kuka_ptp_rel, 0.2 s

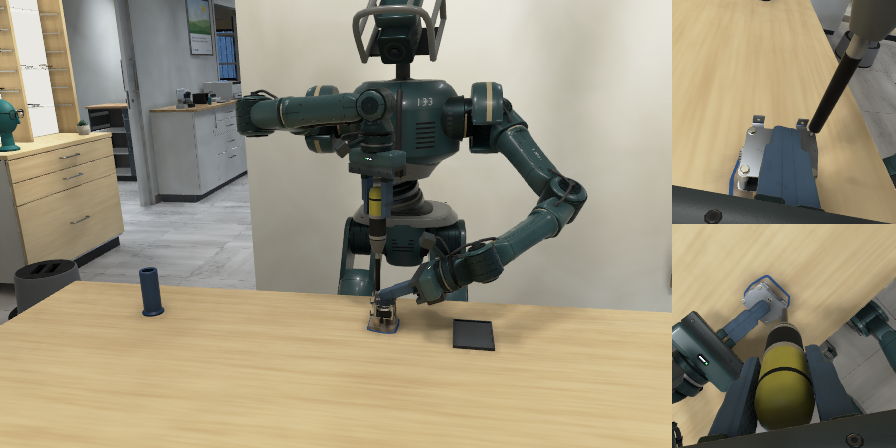R joints 97 17 -87 89 -83 95 106, 455 -18 241, 0 0 -100, -55 -84 0, 35. L joints 55 30 -73 72 -51 58 -88, 483 5 70, -16 -89 -42, -99 17 0, 0. Torso joints 366. Base. Camera 1529 115 530, -94 -19 -28, -19 98 -3

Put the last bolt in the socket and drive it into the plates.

R: PTP_REL {A1 -0.22, A2 0.05, A3 -0.15, A4 0.09, A5 -0.20, A6 -0.22, A7 0.01}
R: GRIP(0.0)
L: GRIP(2.0)
